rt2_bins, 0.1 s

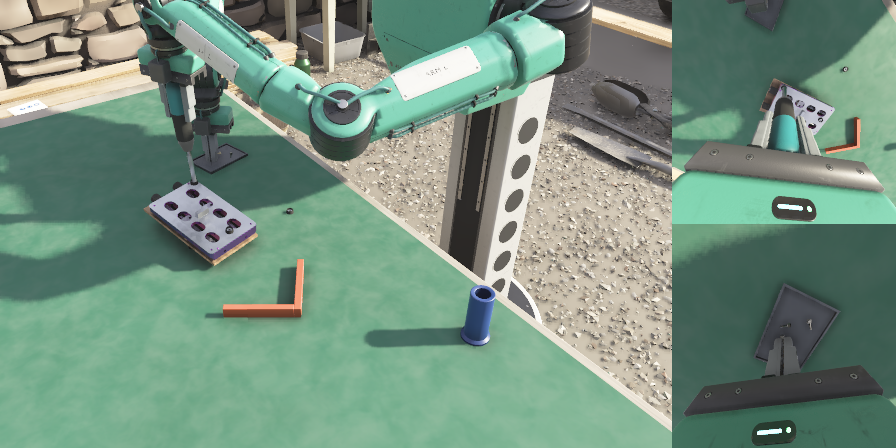R 475 -333 775, 0 0 -100, -75 66 0, 2. L 598 -156 995, -2 -2 -100, -50 86 -1, 33. Base. Camera 975 886 1527, -46 -66 -59, -82 57 0

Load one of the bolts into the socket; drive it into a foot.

0 128 128 128 128 128 128 255 128 128 128 128 128 128 200 128 128 128
